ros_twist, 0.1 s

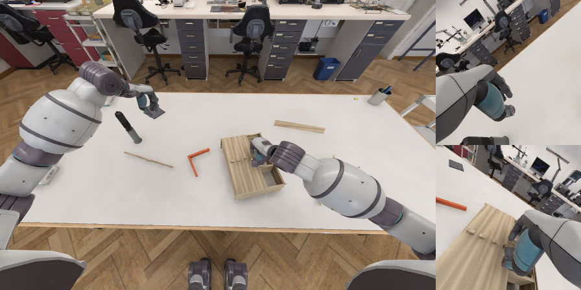R 540 -166 103, 7 6 -100, 99 12 8, 9, tips 24 38 133, 26 80 136, 9 54 92. L 706 331 244, 0 0 -100, -98 21 0, 21, tips 21 -37 153, 30 -78 155, 6 -79 155. Base. Camera 166 1 714, 59 1 -81, 2 -100 0

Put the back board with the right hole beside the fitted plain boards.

right_twist: {linear: {x: 0.002, y: 0.003, z: 0.130}, angular: {x: 0.00, y: 0.00, z: 0.00}}
right_gripper: {position: 0.009}
right_thumb: {thumb_x: 0.000, thumb_y: 0.000, thumb_z: 0.000}
right_index: {index_x: 0.000, index_y: 0.000, index_z: 0.000}
right_middle: {middle_x: 0.000, middle_y: 0.000, middle_z: 0.000}
left_twist: {linear: {x: 0.000, y: 0.000, z: 0.000}, angular: {x: 0.00, y: 0.00, z: 0.00}}
left_gripper: {position: 0.022}
left_thumb: {thumb_x: 0.000, thumb_y: 0.000, thumb_z: 0.000}
left_index: {index_x: 0.000, index_y: 0.000, index_z: 0.000}
left_middle: {middle_x: 0.000, middle_y: 0.000, middle_z: 0.000}
cmd_vel: {linear: {x: 0.000, y: 0.000}, angular: {z: 0.00}}
